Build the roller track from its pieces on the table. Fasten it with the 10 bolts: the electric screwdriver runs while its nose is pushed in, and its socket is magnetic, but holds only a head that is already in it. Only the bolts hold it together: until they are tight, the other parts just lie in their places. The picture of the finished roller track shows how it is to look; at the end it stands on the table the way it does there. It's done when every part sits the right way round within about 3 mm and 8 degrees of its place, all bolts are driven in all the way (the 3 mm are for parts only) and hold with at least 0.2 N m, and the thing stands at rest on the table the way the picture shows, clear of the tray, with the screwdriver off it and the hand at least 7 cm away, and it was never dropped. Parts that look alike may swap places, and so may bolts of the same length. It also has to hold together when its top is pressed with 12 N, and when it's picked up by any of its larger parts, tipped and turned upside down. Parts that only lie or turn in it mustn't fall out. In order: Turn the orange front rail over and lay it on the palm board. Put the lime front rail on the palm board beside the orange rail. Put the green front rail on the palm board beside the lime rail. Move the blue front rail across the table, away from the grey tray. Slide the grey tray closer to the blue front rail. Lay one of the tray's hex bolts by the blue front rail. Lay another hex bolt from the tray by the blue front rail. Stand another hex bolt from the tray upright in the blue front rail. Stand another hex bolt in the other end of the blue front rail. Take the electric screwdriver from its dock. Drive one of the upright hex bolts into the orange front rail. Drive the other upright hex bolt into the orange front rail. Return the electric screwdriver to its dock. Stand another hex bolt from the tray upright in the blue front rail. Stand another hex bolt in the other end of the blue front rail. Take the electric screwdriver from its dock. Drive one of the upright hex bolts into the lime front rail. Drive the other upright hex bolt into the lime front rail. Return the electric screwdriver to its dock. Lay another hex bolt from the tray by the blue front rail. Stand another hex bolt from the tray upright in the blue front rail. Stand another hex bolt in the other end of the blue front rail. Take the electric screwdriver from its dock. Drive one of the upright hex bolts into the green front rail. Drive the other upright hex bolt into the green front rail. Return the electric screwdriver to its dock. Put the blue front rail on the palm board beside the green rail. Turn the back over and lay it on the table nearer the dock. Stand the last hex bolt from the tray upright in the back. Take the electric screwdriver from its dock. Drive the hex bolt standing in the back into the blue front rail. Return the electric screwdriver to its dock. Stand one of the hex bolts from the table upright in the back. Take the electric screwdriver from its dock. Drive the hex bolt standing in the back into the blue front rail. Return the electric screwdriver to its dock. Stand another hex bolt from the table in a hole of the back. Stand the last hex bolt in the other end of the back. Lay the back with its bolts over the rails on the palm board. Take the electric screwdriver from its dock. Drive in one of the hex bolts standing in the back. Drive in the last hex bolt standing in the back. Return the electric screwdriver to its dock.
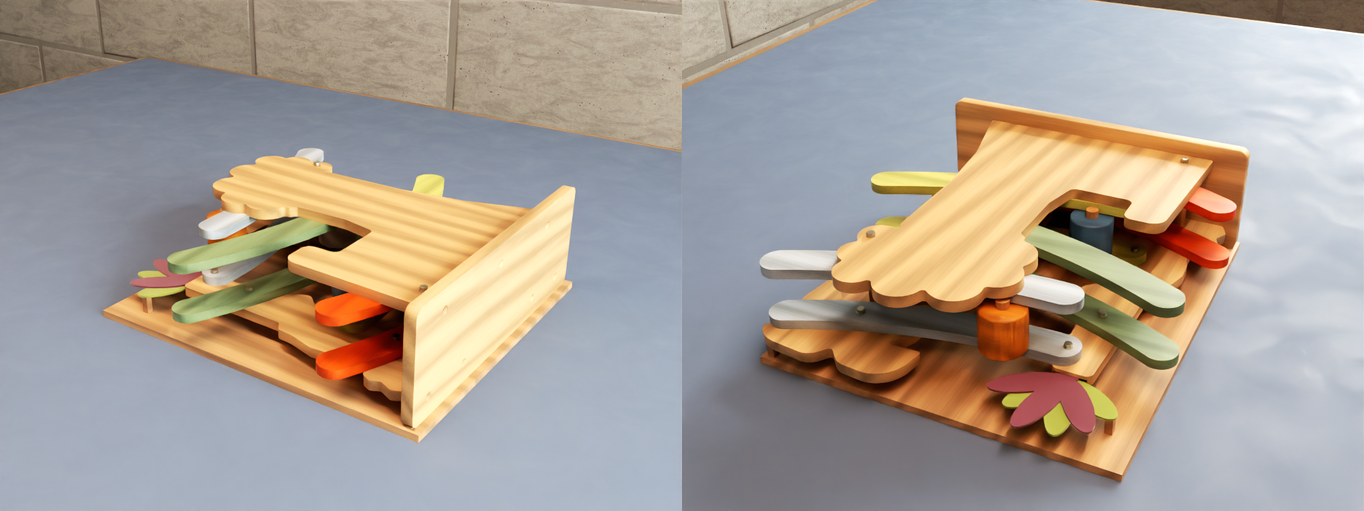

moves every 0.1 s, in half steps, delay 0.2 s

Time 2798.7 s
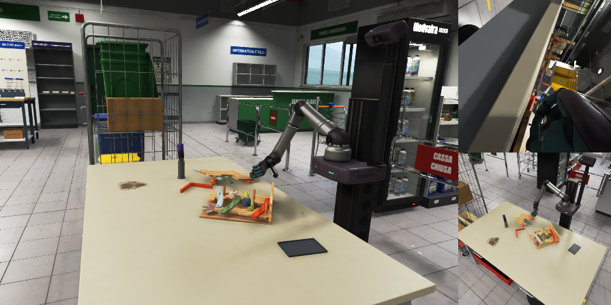C513 R533636703408536486513494401000t518541606i519554607m507544565r490542558l478541553e611537727

R500500500499500504500
hold
R501500503
R501500503
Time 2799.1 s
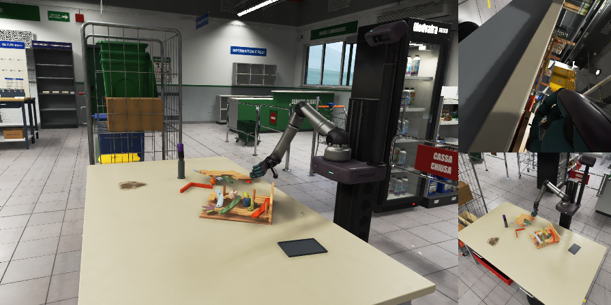C513 R533636703407534485513494401000t518541606i519554607m507544565r490542558l478541553e612537728

hold
hold
R501498498
hold
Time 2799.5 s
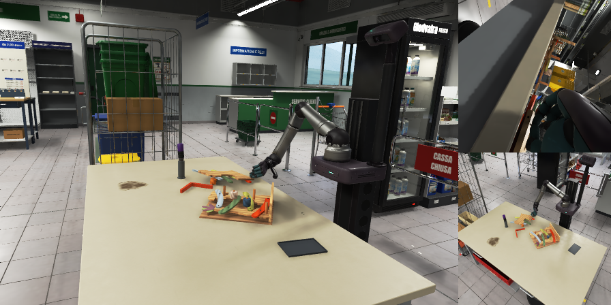C513 R533636703407534485513494401000t518541606i519554607m507544565r490542558l478541553e612538728

hold
hold
hold
hold
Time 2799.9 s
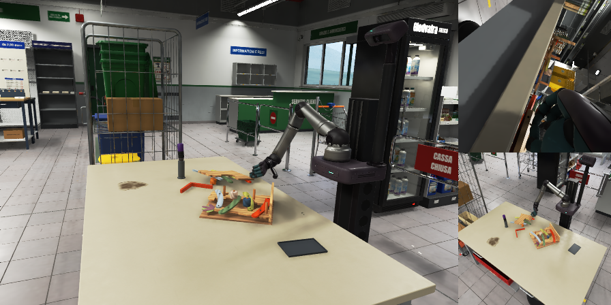C513 R533636703407534485513494401000t518541606i519554607m507544565r490542558l478541553e612538728

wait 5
R502500497499500502500
R502500497499502509500
R503502499499502516500
R504502501497502522500
R506502499497502522500i500498499
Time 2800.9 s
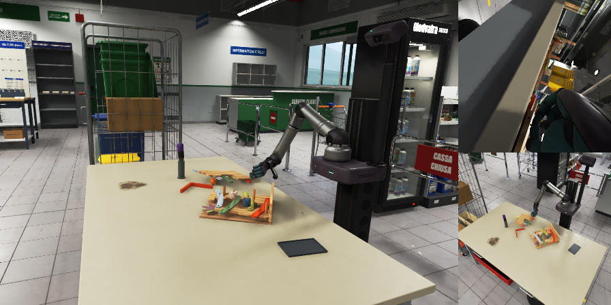C513 R533636703406531486513494401000t518541606i519554607m507544565r490542558l478541553e612538728

R506500499t500501500i500499500
Rt500499500i500501500
hold
hold
